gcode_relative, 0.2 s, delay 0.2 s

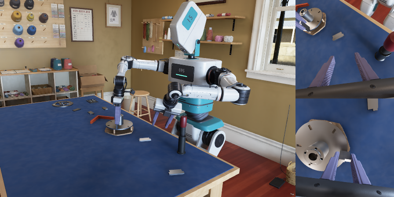R 523 -163 93, 5 -3 -100, 63 78 0, 33. L 463 185 174, -16 -54 -82, -81 55 -21, 58. Base. Camera 1215 1081 622, -58 -78 -26, -81 59 3

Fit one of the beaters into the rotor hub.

T1 G91 G1 X0.0 Y0.0 Z0.0 A0.0 B0.0 C0.0 S23.0
T2 G91 G1 X-4.8 Y-37.8 Z-19.7 A5.8 B-6.6 C-13.0 S58.4
